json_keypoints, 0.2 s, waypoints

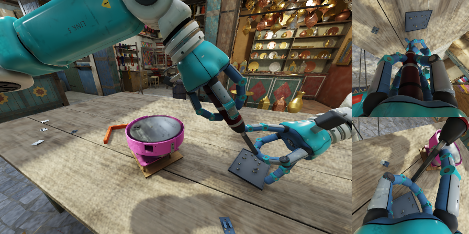R 400 -147 123, -10 84 -54, 99 0 -17, 0, tips 0 -5 110, 75 0 122, 0 5 110, -75 0 122. L 392 -61 237, 7 -62 -78, 99 13 -1, 23, tips 0 18 123, 18 0 122, 0 -18 122, -18 0 122. Base. Head 7 25. Camera 168 12 322, 90 11 -42, 13 -99 0
{"right": {"points": [411.3, -247.8, 187.2, 389.8, -147.3, 124.5, 409.5, -147.2, 121.1], "thumb": [0.0, -5.0, 110.4], "index": [75.4, 0.0, 121.9], "middle": [0.0, 5.1, 110.5], "ring": [-75.1, 0.0, 121.9]}, "left": {"points": [383.9, 13.0, 331.2, 413.4, -58.4, 236.9, 371.2, -63.9, 237.5], "thumb": [0.0, 17.7, 122.6], "index": [17.9, 0.0, 122.1], "middle": [0.0, -18.3, 122.4], "ring": [-18.1, 0.0, 122.3]}, "base": [0.0, 0.0, 0.000], "head": [0.127, 0.436]}

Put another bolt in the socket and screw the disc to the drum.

{"right": {"points": [411.1, -247.9, 187.2, 389.6, -147.4, 124.4, 409.3, -147.3, 120.9], "thumb": [0.0, 1.8, 104.6], "index": [75.3, 0.0, 122.0], "middle": [0.0, -4.1, 102.9], "ring": [-75.2, 0.0, 121.8]}, "left": {"points": [383.1, 13.4, 331.6, 403.4, -53.6, 233.2, 380.9, -67.0, 241.5], "thumb": [-1.0, -4.5, 108.7], "index": [-15.2, -5.0, 98.1], "middle": [-3.0, 16.8, 96.9], "ring": [16.4, -5.0, 96.8]}, "base": [-0.7, 0.0, 0.000], "head": [0.121, 0.444]}
